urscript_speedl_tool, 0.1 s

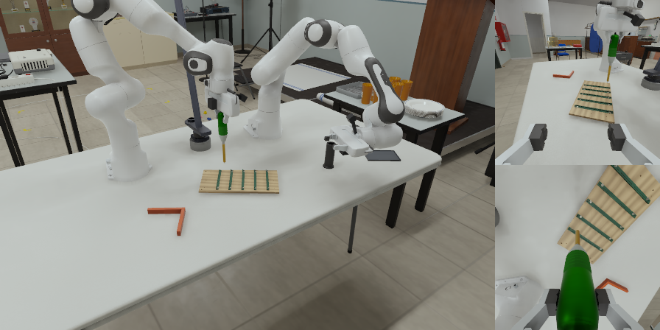R -97 527 1297, -3 100 -3, 56 -1 -83, 36. L 320 601 1234, -97 0 -23, -23 -1 97, 64. Camera 786, 0 49 87, 100 0 0

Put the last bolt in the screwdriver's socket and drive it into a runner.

speedl(in_tool([-0.017, -0.035, 0.088, 0.00, 0.00, 0.00]), a=5) # right
rq_move(254) # right
speedl(in_tool([0.000, 0.000, 0.000, 0.00, 0.00, 0.00]), a=5) # left
rq_move(52) # left
